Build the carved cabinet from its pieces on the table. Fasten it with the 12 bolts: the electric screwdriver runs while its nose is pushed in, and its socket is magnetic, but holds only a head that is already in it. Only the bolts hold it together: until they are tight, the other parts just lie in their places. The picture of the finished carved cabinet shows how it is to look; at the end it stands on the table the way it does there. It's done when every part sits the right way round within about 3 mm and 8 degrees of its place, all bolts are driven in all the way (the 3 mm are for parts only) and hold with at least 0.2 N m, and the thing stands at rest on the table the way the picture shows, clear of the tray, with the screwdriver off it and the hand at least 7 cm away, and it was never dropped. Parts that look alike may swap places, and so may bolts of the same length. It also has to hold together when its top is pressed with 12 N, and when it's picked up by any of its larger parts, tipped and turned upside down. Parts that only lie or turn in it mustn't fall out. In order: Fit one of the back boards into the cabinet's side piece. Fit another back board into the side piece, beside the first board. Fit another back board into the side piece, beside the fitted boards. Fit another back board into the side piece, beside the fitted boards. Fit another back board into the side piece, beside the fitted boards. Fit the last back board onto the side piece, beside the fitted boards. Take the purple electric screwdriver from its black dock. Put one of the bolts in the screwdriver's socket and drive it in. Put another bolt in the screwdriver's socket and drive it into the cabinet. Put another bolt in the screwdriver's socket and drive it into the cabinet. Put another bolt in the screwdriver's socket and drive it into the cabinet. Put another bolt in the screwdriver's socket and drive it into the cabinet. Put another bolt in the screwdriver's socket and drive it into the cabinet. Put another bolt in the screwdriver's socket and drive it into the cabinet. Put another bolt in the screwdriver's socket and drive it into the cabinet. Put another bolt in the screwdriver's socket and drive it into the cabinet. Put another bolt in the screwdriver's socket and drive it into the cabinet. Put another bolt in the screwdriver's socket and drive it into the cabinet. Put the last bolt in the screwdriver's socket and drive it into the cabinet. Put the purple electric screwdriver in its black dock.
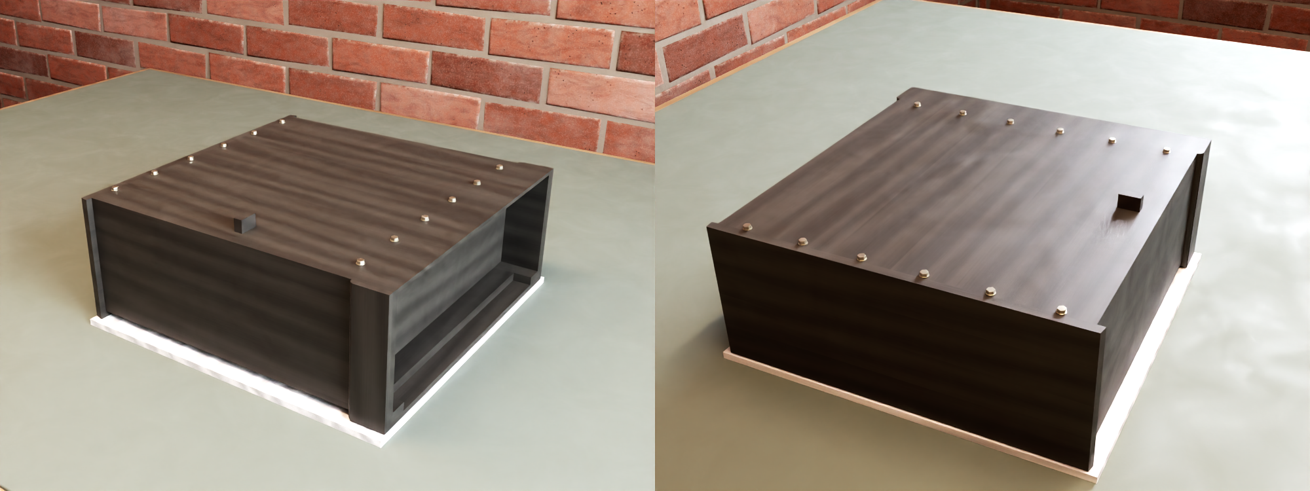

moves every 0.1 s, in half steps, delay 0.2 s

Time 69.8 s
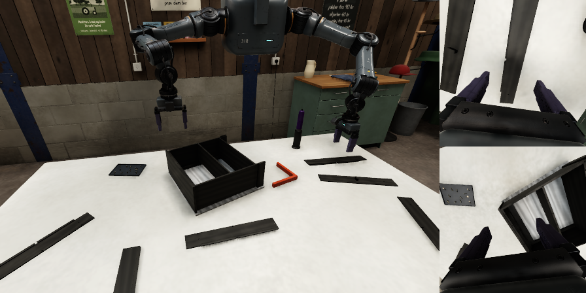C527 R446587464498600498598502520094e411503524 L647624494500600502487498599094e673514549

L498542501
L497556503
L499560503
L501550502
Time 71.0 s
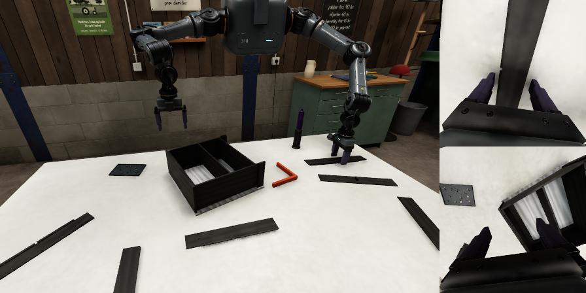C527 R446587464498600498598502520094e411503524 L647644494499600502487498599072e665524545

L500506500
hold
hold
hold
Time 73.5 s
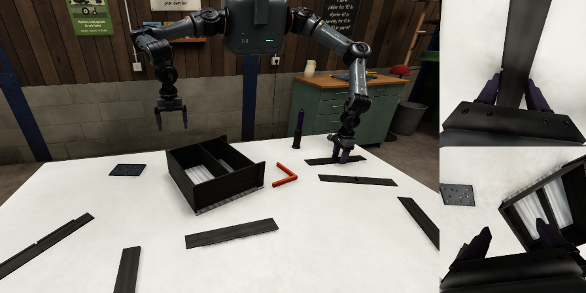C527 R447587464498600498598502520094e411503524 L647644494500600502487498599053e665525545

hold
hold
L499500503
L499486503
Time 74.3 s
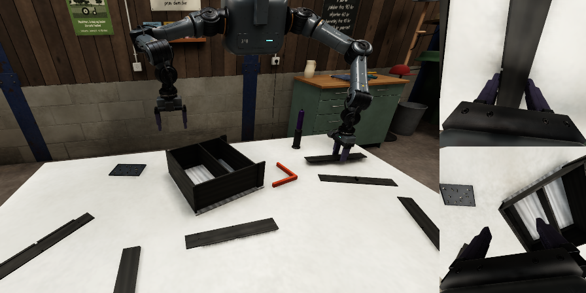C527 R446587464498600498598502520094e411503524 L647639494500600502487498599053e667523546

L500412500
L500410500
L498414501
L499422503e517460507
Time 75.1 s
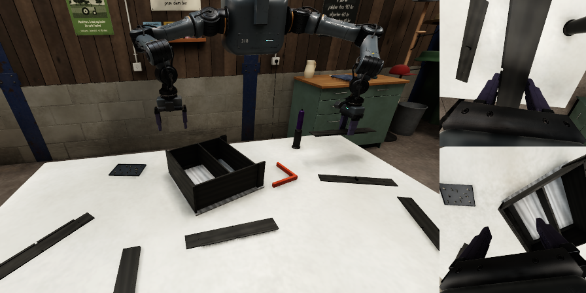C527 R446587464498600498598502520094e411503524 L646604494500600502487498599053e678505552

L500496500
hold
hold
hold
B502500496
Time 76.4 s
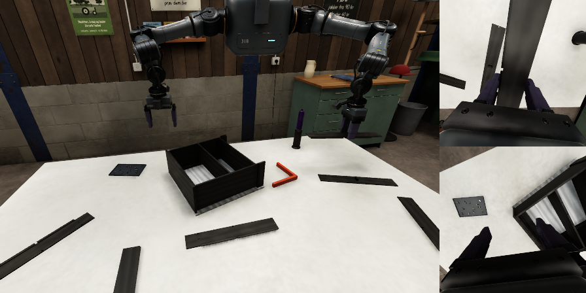C527 R432587472498600498600502504094e407503535 L635600471500600502502498600053e676503528

B528506430
B530506426
B531506423
B531506422
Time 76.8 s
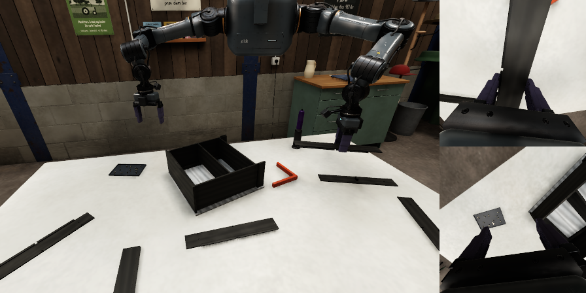C527 R415587486498600498599502483094e403503552 L613600443501600502523498597053e666503491

B531506421
B531506422
B531506423
B530506426
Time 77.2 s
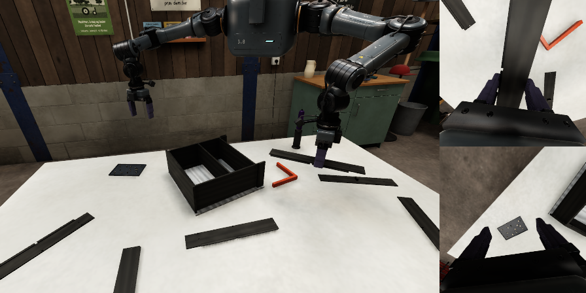C527 R401587503497600499593502463094e404503573 L585600419501600502543497590053e643503450

B528506429
B526505434
B523505440
B521505446
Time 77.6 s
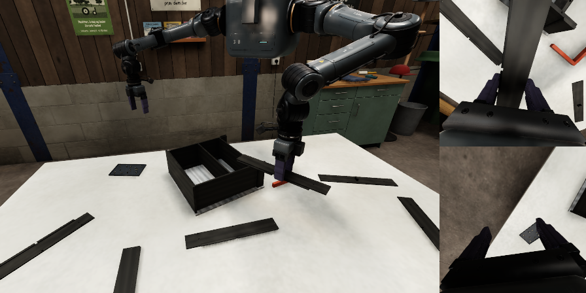C527 R390587525497600499582502442094e409503592 L550600400502600502563497578053e614503418

B518504454
B515504462
B512503470
B509502478
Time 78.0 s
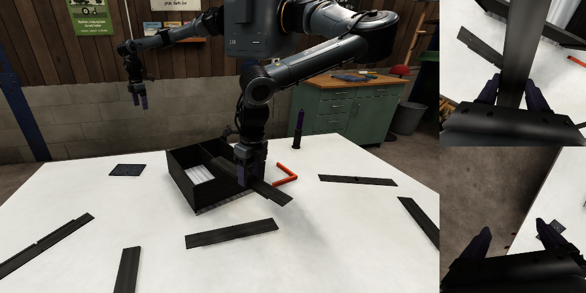C527 R385587544497600500569502428094e416503606 L519600392502600502576498565053e588503399

B505501487
hold
hold
hold
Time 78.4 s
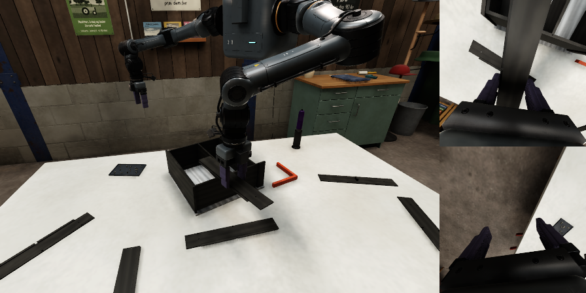C527 R385587551497600500565502424094e419503611 L509600391502600501580498560053e576503392

hold
hold
hold
hold
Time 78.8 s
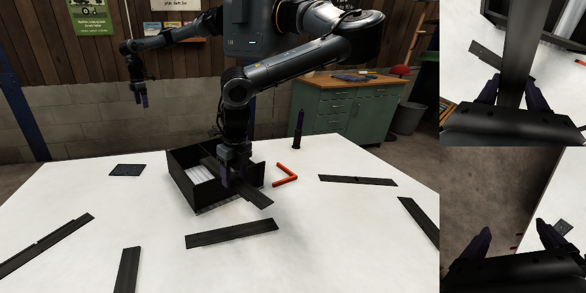C527 R385587551497600500565502424094e419503611 L510600391502600501580498560053e576503392

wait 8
L499500503
L494500519500498500500
L487500538500494500500
L481500559502486499500
L476500575503476501500
L471502587504464501500
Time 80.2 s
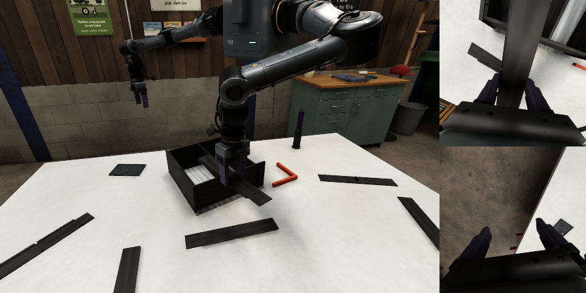C527 R385587551497600500565502424094e419503611 L508600395502600501579498562053e575504392

L471502593506454500500e457506503
L470502596506450500500
L470500596506450498500e446508507
L471502598506450498500e440506509
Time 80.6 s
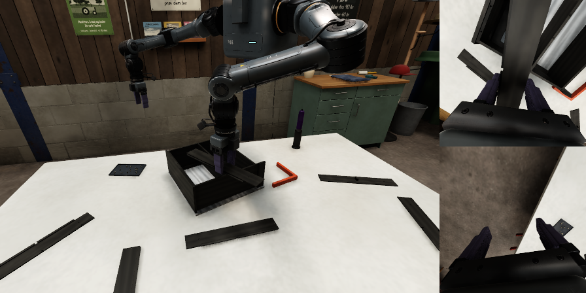C527 R385587551497600500565502424094e419503611 L502601414501600505560496580053e568507393

L468500597506450498500e435502513
L470502596506450498500e433504515
L470502594506450498500
L471500593507450496500e435514525
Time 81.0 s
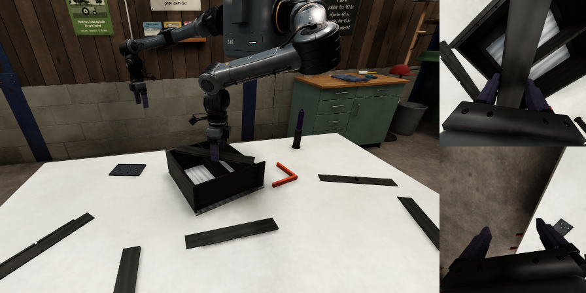C527 R385587551497600500565502424094e419503611 L495601436499600509525491596053e554508395

L470500594507450496500e430506531
L467504593507450496500
L470506594507450496500e438528541
L471510593505456496500e432512543
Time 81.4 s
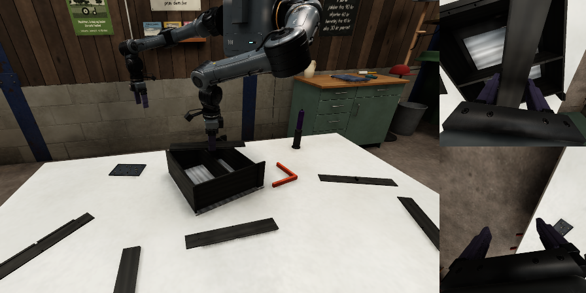C527 R385587551497600500565502424094e419503611 L489601454498599513491487599053e539511401

L471512585505464496500
L477514564504476499500
L489518544502488499500
L494516521
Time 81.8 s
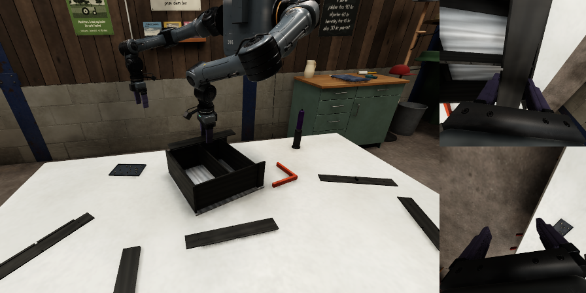C527 R385587551497600500565502424094e419503611 L480603477496599516454484587053e525515411

L496516508
L499514503
L502512499
L502510499
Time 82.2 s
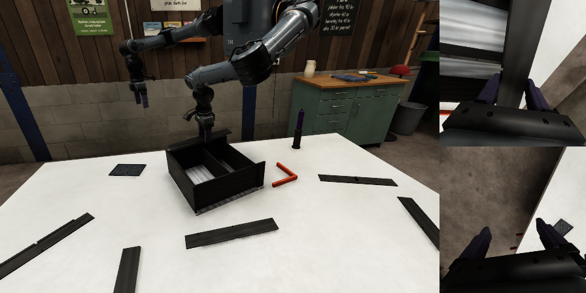C527 R385587551497600500565502424094e419503611 L478607483495598517449483585053e521519415

L500508500
L498506501
L499504498
L499502498
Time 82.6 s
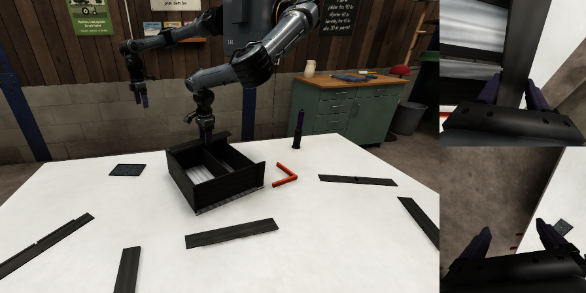C527 R385587551497600500565502424094e419503611 L478610483495598517450483585053e522520415

hold
hold
hold
hold
hold
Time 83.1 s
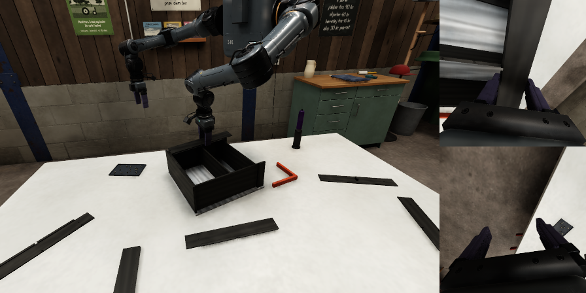C527 R385587551497600500565502424094e419503611 L478610483495598517450483585053e522520416

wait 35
L500502500
L500504500
L500506500
L498504501
L497502499
L497502499
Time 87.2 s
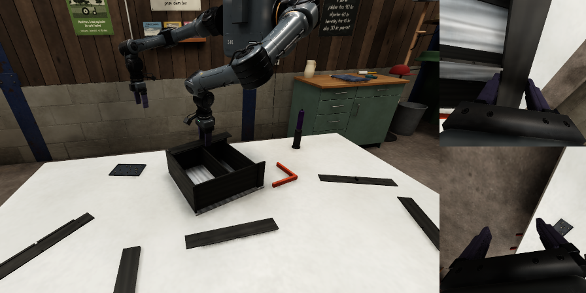C527 R385587551497600500565502424094e419503611 L478611483495598517450483585053e522521416

L495500497
L495500497
L497502497
L497502497498500501500
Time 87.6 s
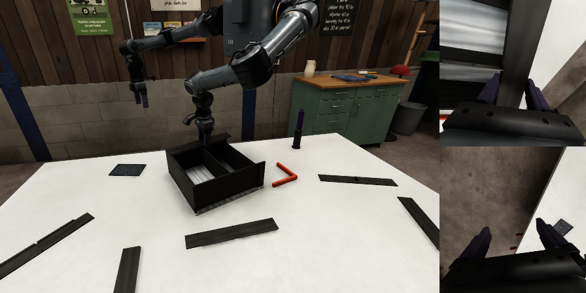C527 R385587551497600500565502424094e419503611 L477612483495598517450483585053e522521416

L497504497
L495504497499498503500
L497504497
L497504497497500503500e496496501
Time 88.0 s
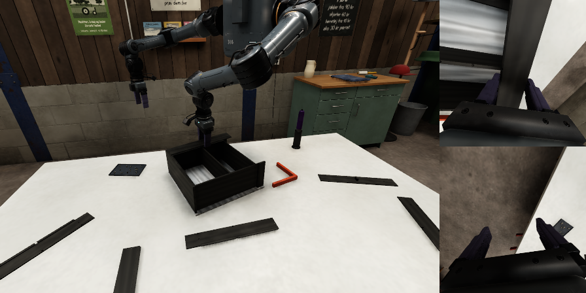C527 R385587551497600500565502424094e419503611 L477612483495599516450484585053e522521416

L499506498494500502500
L497504499494498500500
L498502501493500498500
L498502501493500498500
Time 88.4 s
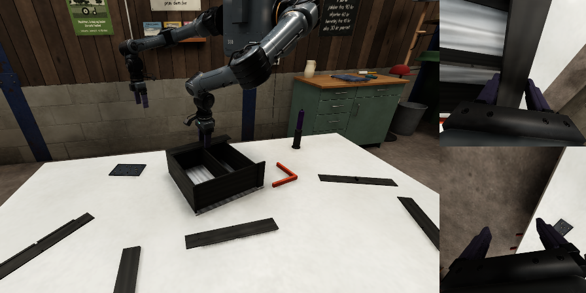C527 R385587551497600500565502424094e419503611 L477613483493599513450485585053e521521417

L499500503
L499500503497500499500
L500502500495500497500
L500502500495500497500
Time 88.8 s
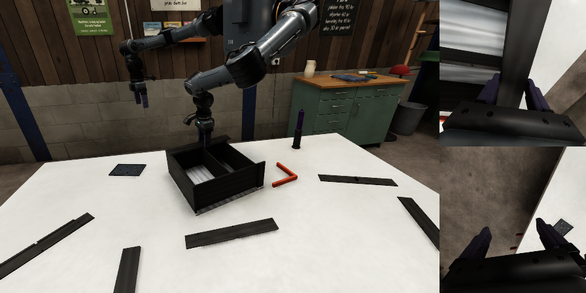C527 R385587551497600500565502424094e419503611 L477614483495599509450489586053e518521419

hold
L500502500497500499500
hold
hold
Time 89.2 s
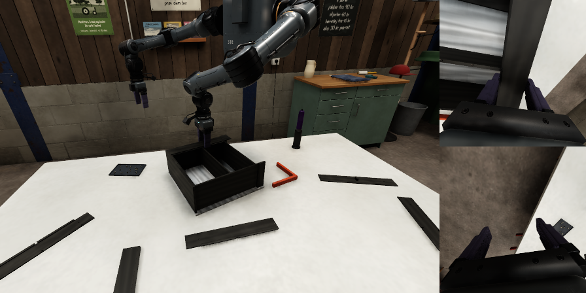C527 R385587551497600500565502424094e419503611 L477614483497600507449492586053e516521421

hold
hold
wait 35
L500500500501500502514
L500500500501500502509
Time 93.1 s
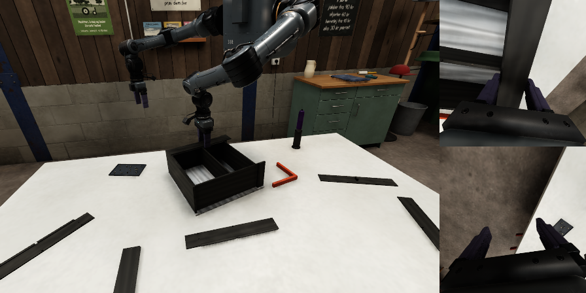C527 R385587551497600500565502424094e419503611 L477614483497600506449494586053e516521422

hold
hold
hold
hold
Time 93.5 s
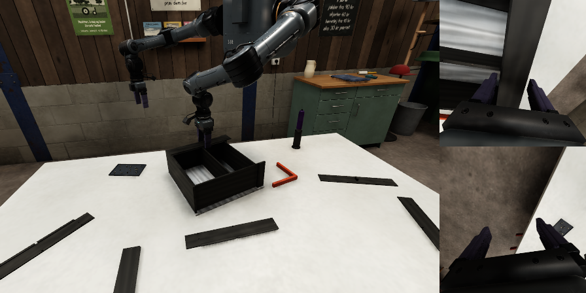C527 R385587551497600500565502424094e419503611 L477614483497600506449493586068e516521421

hold
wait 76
L500492500500500500510
L500474500e484470497
L501458491e483450487
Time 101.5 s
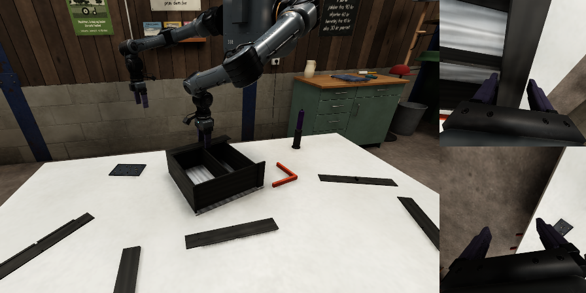C527 R385587551497600500565502424094e419503611 L477614483497600506449493586062e516521421

L507450470e509464470
L520454445499502498500
L530468423499504498500
L534482411500506500500
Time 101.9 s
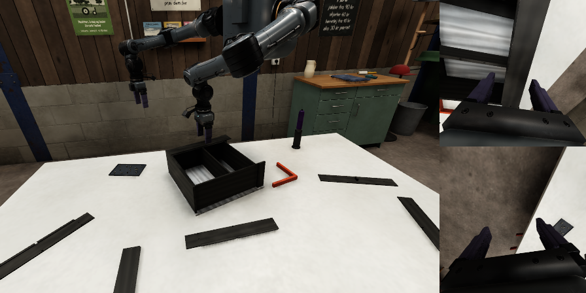C527 R385587551497600500565502424094e419503611 L478605479496600506450493586072e515513417

L536490404498506501500
L538496404497508499500
L534500405499508498500
L534500405500506500500
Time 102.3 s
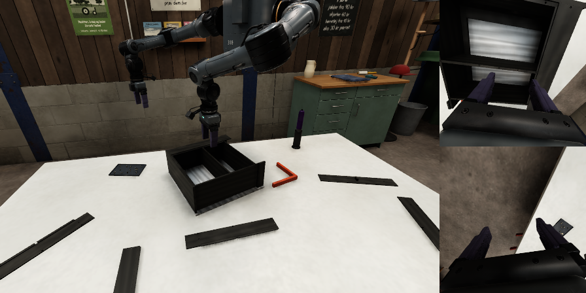C527 R385587551497600500565502424094e419503611 L487600459497600505453494588072e530507404

L536500402498506501500
L534500405497506499500
L534500405499506498500
L534500405500508500500
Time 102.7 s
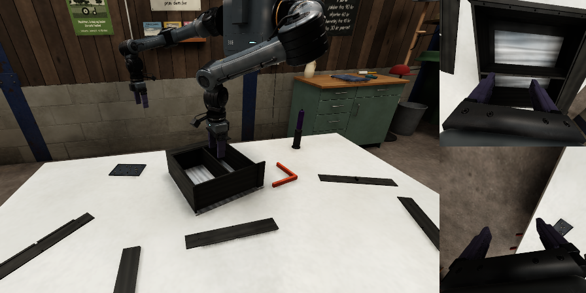C527 R385587551497600500565502424094e419503611 L495600437498600505458495591072e548503395

L534500405498508501500e563476488
L534500405498506501500
L532502405498506501500
L536508404497506499500
